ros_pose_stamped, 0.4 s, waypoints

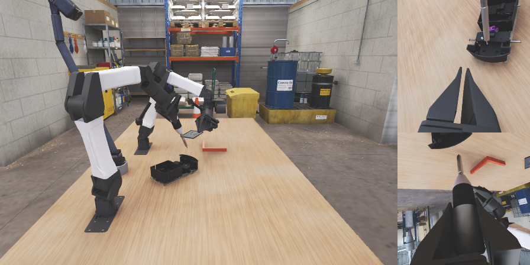R 259 -4 239, 56 46 -69, -62 78 2, 36. L 374 102 163, -8 -80 -59, -67 48 -57, 7. Camera 368 -1014 498, 0 96 -30, 100 -1 -1
right_pose: {position: {x: 0.2590, y: -0.0044, z: 0.2390}, orientation: {x: -0.300, y: 0.868, z: 0.139, w: 0.371}}
right_gripper: {position: 0.0361}
left_pose: {position: {x: 0.3744, y: 0.1024, z: 0.1634}, orientation: {x: 0.300, y: -0.839, z: 0.409, w: 0.197}}
left_gripper: {position: 0.0074}

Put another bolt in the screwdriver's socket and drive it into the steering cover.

right_pose: {position: {x: 0.2553, y: -0.0115, z: 0.2310}, orientation: {x: -0.390, y: 0.860, z: 0.132, w: 0.303}}
right_gripper: {position: 0.0261}
left_pose: {position: {x: 0.3424, y: 0.0803, z: 0.1302}, orientation: {x: 0.121, y: -0.872, z: 0.450, w: 0.153}}
left_gripper: {position: 0.0000}
